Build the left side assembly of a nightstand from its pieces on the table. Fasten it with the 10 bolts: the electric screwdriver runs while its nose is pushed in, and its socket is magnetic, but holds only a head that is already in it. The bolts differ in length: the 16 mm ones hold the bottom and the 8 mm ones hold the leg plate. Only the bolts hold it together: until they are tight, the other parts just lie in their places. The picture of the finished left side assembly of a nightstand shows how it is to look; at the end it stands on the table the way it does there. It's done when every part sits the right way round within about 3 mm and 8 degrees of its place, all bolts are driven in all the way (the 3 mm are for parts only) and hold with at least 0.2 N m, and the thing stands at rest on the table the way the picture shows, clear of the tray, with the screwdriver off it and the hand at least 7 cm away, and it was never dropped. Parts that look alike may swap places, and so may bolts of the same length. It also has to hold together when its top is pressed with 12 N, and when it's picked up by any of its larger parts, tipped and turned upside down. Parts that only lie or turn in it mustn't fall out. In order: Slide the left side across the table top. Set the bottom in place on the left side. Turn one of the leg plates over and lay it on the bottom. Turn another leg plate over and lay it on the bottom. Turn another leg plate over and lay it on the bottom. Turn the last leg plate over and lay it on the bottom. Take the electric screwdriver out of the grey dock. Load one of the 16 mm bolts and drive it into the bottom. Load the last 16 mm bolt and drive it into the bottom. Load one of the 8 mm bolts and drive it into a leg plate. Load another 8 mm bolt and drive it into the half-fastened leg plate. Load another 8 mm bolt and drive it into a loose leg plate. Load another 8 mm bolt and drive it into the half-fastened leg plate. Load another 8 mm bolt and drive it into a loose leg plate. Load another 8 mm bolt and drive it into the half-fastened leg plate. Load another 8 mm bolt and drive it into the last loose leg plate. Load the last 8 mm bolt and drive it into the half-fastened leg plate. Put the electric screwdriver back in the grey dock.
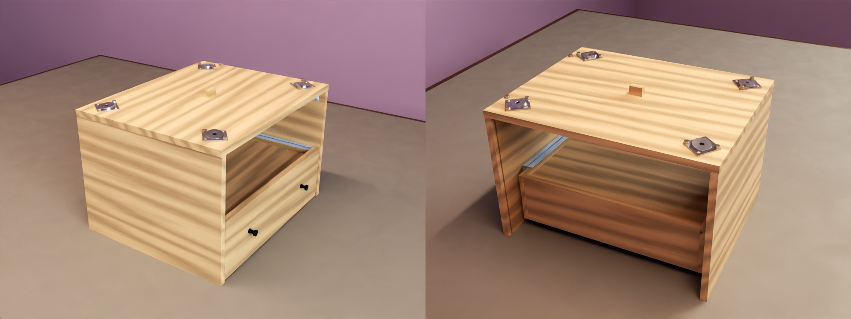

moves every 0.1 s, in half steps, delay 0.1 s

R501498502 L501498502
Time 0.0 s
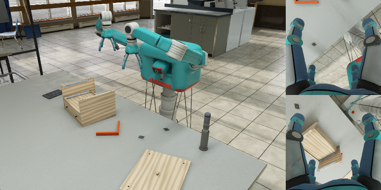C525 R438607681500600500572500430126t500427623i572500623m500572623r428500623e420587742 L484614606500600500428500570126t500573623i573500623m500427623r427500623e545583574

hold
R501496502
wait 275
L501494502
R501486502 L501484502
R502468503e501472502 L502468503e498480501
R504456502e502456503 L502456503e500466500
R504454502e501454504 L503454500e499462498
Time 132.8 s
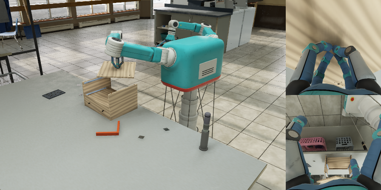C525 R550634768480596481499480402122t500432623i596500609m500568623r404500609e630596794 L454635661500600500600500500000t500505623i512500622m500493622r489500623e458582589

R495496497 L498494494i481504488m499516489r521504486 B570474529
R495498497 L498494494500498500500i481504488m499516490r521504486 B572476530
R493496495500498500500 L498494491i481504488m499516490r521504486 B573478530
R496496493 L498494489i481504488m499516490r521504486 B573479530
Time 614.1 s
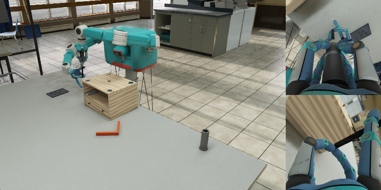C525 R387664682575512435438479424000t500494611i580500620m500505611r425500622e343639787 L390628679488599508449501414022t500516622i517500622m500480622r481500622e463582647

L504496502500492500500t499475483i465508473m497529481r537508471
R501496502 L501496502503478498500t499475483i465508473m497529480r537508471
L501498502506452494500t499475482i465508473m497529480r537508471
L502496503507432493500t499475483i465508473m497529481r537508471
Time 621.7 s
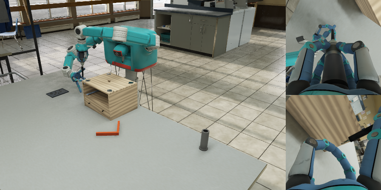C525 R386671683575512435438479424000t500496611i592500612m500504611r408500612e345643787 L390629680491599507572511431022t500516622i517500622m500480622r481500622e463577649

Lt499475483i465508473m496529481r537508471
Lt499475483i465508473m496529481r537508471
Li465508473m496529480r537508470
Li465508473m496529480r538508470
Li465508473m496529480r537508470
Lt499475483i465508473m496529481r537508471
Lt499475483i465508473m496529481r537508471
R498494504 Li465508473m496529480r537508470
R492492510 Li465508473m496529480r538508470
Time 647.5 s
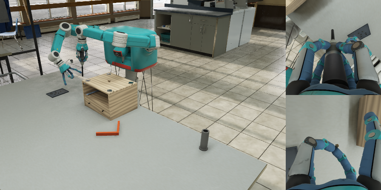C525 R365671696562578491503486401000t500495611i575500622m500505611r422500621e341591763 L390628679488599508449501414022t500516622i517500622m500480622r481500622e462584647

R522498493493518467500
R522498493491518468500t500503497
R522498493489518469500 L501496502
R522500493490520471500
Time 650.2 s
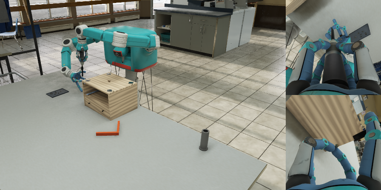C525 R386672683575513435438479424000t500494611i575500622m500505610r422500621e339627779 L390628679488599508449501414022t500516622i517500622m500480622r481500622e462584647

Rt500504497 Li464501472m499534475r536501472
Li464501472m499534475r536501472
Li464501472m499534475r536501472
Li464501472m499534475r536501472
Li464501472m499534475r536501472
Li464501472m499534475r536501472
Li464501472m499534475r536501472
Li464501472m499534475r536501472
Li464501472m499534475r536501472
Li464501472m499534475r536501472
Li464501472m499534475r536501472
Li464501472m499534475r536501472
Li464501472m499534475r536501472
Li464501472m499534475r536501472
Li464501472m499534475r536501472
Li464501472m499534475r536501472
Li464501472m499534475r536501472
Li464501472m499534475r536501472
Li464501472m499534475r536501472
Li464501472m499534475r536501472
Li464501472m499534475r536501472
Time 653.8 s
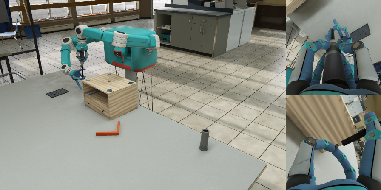C525 R387666682575513435438479424000t500494611i575500622m500505610r422500621e338623779 L390628679488599508449501414022t500516622i517500622m500480622r481500622e462584647

Li464501472m499534475r536501472
Li464501472m499534475r536501472
R501496502 Li464501472m499534475r536501472
Li464501472m499534475r536501472
Li464501472m499534475r536501472
Li464502472m499534475r536501472
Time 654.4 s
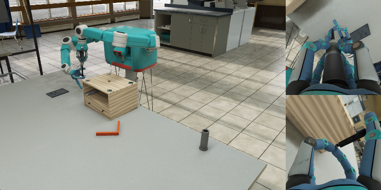C525 R387665682575513435438479424000t500494611i575500622m500505610r422500621e338622779 L390628679488599508449501414022t500516622i517500622m500480622r481500622e462584647

Li464502472m499534475r536502472
Li464502472m499534475r536502472
Li464502472m499534475r536502471
Li464502472m499534475r536502471
R501494502 Li464502472m499534475r536502472
R501490502 Li464502472m499534475r536502472
R501490502 Li464502472m499534475r536502471
R503490501 Li464502472m498534475r536502471
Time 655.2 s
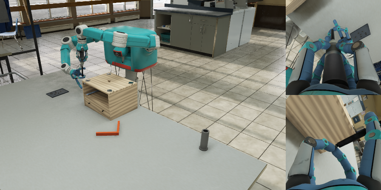C525 R387664682575513435438479424000t500494611i575500622m500505610r422500621e338622779 L390628679488599508449501414022t500516622i517500622m500480622r481500622e462584647

R502492499 Li464502472m498534475r536502472
R502492499 Li464502472m498534475r536502472
R500494500 Li464502472m498534475r536502471
R500492500 L501496502500496500500i464502472m498534475r536502471
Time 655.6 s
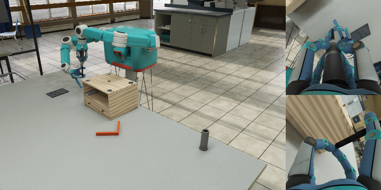C525 R387664681575513435438479424000t500494611i575500622m500505610r422500621e338621779 L390628679488599508449501414022t500516622i517500622m500480622r481500622e462584647

L501496502502480499500i464502472m498534475r536502471
Rm500495497 L504498502503462498500i464502472m498534475r536502471
L504498502507442496500i464502472m498534475r536502472
L502498503507428493500i464502472m498534475r536502472
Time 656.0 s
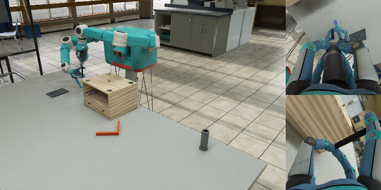C525 R387663681575513435438479424000t500494611i575500622m500505610r422500621e338621779 L390628679488599507462502407022t500516622i517500622m500480622r481500622e463584647

L502498503507424493500i464502472m498534475r536502471
Rm500495496 L502498503507424493500i464502472m498534475r536502471
L502498503508422495500i464502472m498534475r536502471
Rt500505496m500494496 L501498504508422495500i464502472m498534475r536502471
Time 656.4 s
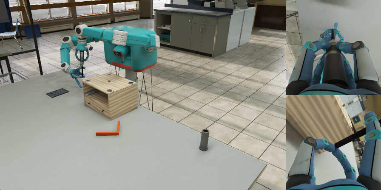C525 R387663681575513435438479424000t500494611i575500622m500505611r422500621e338621779 L390628679490599506525508403022t500516622i517500622m500480622r481500622e462581648

Rt500505497 L501496504508428495500i464502472m498534475r536502472
R503494501 L501496504508436495500i464502472m498534475r536502472
R503494501 L502498503507452496500i464502472m498534475r536502471
L502498503503470498500i464502472m498534475r536502471
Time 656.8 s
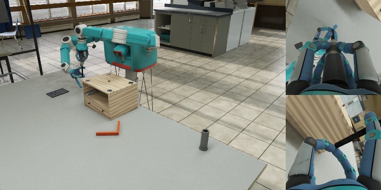C525 R386663681575513435438479424000t500495611i575500622m500505611r422500621e338621779 L390628679491599506569511429022t500516622i517500622m500480622r481500622e462580649

Rt500503498i501500500 L502498503502486499500i464502472m498534475r536502471
Ri503500498m500495497r498500499 Li464502472m498534475r536502471
Ri504500498r498500498 Li464502472m498534475r536502471
Ri502500499m500494496r498500499 Li464502472m498534475r536502471
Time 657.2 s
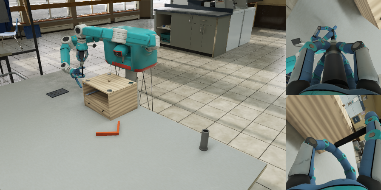C525 R387663681575513435438479424000t500496610i577500621m500505611r421500621e338621779 L390628680492599506576510436022t500516622i517500622m500480622r481500622e462579649

Rt500504497i500500501m500494495r501500500 Li464502472m498534475r536502471
Ri498500501r503500501 Li464502472m498534475r536502471
Rr503500501 L501498502501500502500i464502472m498534475r536502471
R501498502i500500499r502500501 Li464502472m498534475r536502471
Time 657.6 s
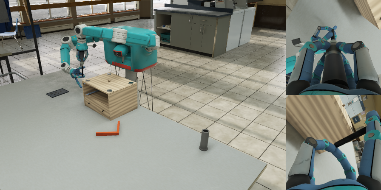C525 R387663681575513435438479424000t500496610i577500622m500504611r423500621e338621779 L390628680491599506576510435022t500516622i517500622m500480622r481500622e462579649

Ri499500500 L501500502501510502500i464502472m498534475r536502471
Rr501500501 L501498502498538504500i464502472m498534475r536502471
R503498501 L500498500494564506500i464502472m498534475r536502471
L500498500493580507500i464502472m498534475r536502471
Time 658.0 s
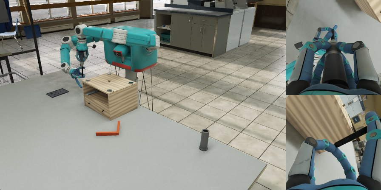C525 R386663682575513435438479424000t500496610i576500621m500504611r424500622e338621779 L390628679491599506562510422022t500516622i517500622m500480622r481500622e462580649

Rt500503499i501500500m500495497r499500499 L501498502491588508500i464502473m498534476r536502472
Ri503500499r497500498 L501496502492592510500i464502473m498534476r536502472
Rt500503498i504500498r495500497 L500496500492592510500i464502472m498534475r536502471
R503496501t500503498i503500498m500494496r496500498 L498496501492592510500i464502472m498534476r536502472
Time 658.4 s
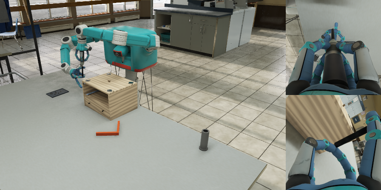C525 R387663682575513435438479424000t500496611i578500621m500505611r423500621e338621779 L390628679489599507500507400022t500516622i517500622m500480622r481500622e462582648

R503494501t500504497i501500499m500493495r499500500 L499496503492584510500i464502472m498534476r536502472
Rt500503498m500495496 L499496503494564506500i464502472m498534476r536502472
Ri501500500r499500500 L501496502496542505500i464502472m498534476r536502472
Li464502472m498534476r536502472
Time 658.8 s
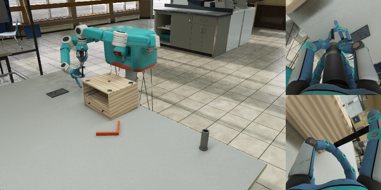C525 R387663681575513435438479424000t500496610i579500620m500504611r420500620e338621779 L390628679489599507451501413022t500516622i517500622m500480622r481500622e462584647

Rt500504498i499500500m500494496r501500500 L499496503501506502500i464502472m498534476r536502472
Ri497500501r501500500 Li464502472m498534476r536502472
R501498502i497500501r502500501 Li464502472m498534476r536502472
Ri497500501m500493495r503500501 Li464502472m498534476r536502472
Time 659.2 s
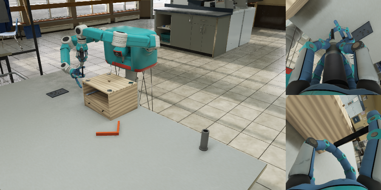C525 R387663681575513435438479424000t500497610i579500620m500504611r420500620e338621779 L390628679489599507443500418022t500516622i517500622m500480622r481500622e462584647

Ri498500501r504500502 Li464502472m498534476r536502472
Rt500503498m500495496r503500501 Li464502472m498534476r536502472
Rt500502498i501500500m500496497r499500500 L501496502i464502472m498534476r536502472
Rt500501499i504500499m500496498r496500498 Li464502473m498534476r536502472
R503498501i506500497m500497498r494500497 Li464502473m498534476r536502472
R503500501t500501500i506500497r493500496 Li464502473m498534476r536502472
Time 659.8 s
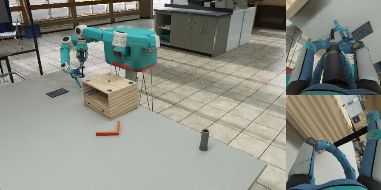C525 R386663682575513435438479424000t500496610i578500621m500504611r422500621e338621779 L390628679489599507443500418022t500516622i517500622m500480622r481500622e462584647

R503504501i506500496m500498499r493500496 Li464502472m498534476r536502472
R501512502i506500496r494500496 Li464502472m498534476r536502472
R499522503i505500497r495500497 Li464502472m498534476r536502471
R501528504i504500497m500498499 Li464502472m498534476r536502471
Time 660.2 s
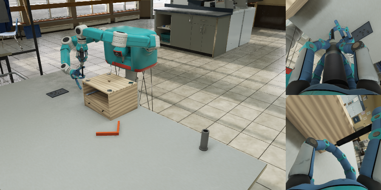C525 R386665682575513435438479424000t500496611i586500616m500505611r414500616e338622779 L390628679489599508443500418022t500516622i517500622m500480622r481500622e462584647

R501526504i503500498r497500498 Li464502472m498534476r537502471
R499518503 Li464503473m498534476r537502472
R499506503i502500499 Li464503472m498534476r537502471
R501500502i501500499r499500499 Li464503472m498534476r537502471
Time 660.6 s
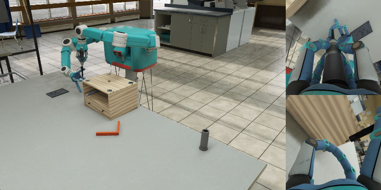C525 R386670682575513435438479424000t500496611i590500614m500505611r411500614e339626778 L390628679488599508443500418022t500516622i517500622m500480622r481500622e462584647

R501498502r499500499 Li464503472m498534476r537503471
Ri501500499 Li464503472m498534476r537503471
Ri501500499r499500499 Li464503472m498534476r537503471
Li464503472m498534476r537503471
Li464503472m498534476r537503471
Li464503472m498534476r537503471
Li464503472m498534476r537503471
